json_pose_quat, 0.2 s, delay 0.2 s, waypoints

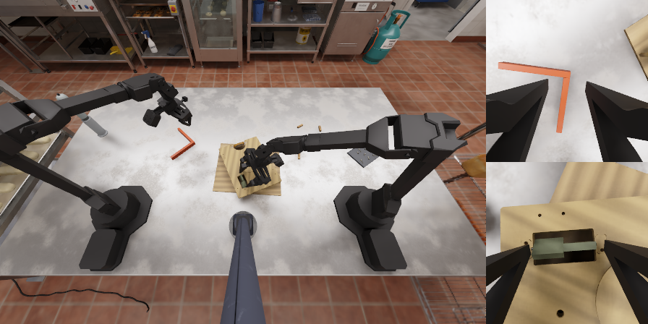R 178 -8 809, -18 45 -88, 93 37 0, 66. L 393 242 903, 11 -11 -99, -64 -77 1, 33. Head 0 60. Camera -93 0 1412, 50 0 -87, 0 -100 0
{"right": {"position": [0.178, -0.008, 0.809], "rotation": [0.205, -0.545, -0.801, -0.140], "gripper": 0.066}, "left": {"position": [0.393, 0.242, 0.903], "rotation": [0.034, 0.937, -0.340, 0.072], "gripper": 0.033}, "head": [0.001, 1.046]}

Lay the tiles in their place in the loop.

{"right": {"position": [0.177, -0.009, 0.809]}, "left": {"position": [0.393, 0.242, 0.902], "rotation": [0.034, 0.937, -0.340, 0.071]}, "head": [-0.003, 1.047]}
